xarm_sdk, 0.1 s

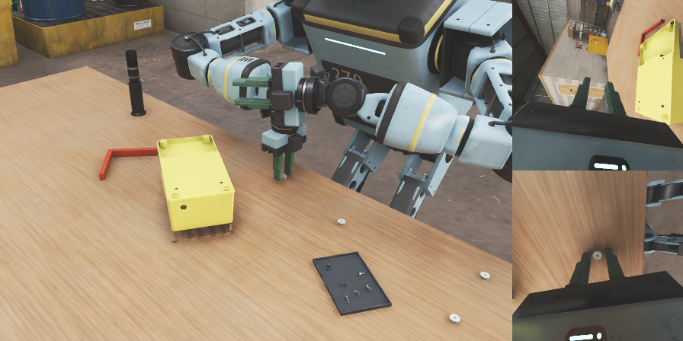R 352 -51 17, 1 0 -100, -100 -1 -1, 28. L 538 -2 296, 42 -90 -9, -1 9 -100, 28. Base. Camera 1160 668 656, -61 -61 -51, -71 70 0
right.set_servo_cartesian([351.9, -51.2, 17.0, -179.6, 0.2, -89.7])
right.set_gripper_position(220)
left.set_servo_cartesian([538.2, -2.3, 296.2, -95.2, 1.8, -155.0])
left.set_gripper_position(215)
base.move(0.0, 0.0, 0.0)

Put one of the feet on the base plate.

right.set_servo_cartesian([351.9, -51.2, 14.7, -179.6, 0.2, -89.7])
base.move(0.0, -0.3, 0.0)
